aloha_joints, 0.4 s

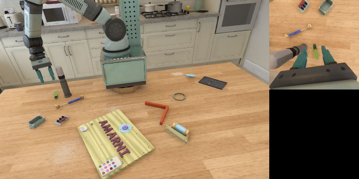R joints 81 44 -17 111 44 43 34, 35 -454 135, 30 12 -95, 27 -96 -3, 50. Camera 945 -31 575, -84 8 -54, 13 99 -7
[1.411, 0.774, -0.294, 1.941, 0.762, 0.758, 0.591, 0.53]

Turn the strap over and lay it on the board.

[1.619, 0.972, -0.164, 1.863, 0.898, 0.768, 0.352, 0.53]
